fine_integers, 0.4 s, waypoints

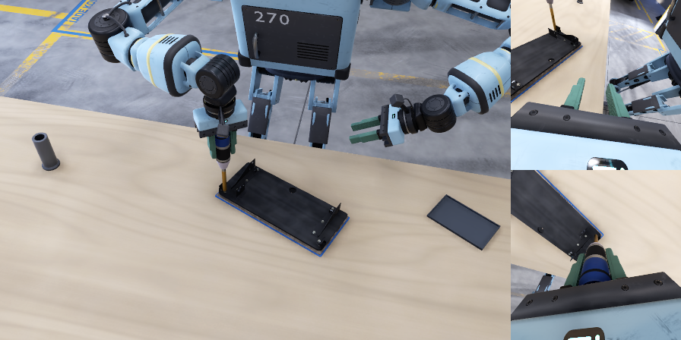R 477 -90 167, 1 0 -100, 55 -83 0, 36. L 284 213 116, 0 -88 -48, -100 0 0, 40. Base. Camera 1260 165 959, -67 -15 -72, -22 97 1
47680,-9006,16690,-30051,-9097,-147,3565,28411,21278,11576,15659,-15652,9329,3976,0,0,0

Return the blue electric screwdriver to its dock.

47585,-9040,17984,-30027,-9093,-123,8,28396,21280,11580,15689,-15665,9306,3975,-7,-39,3
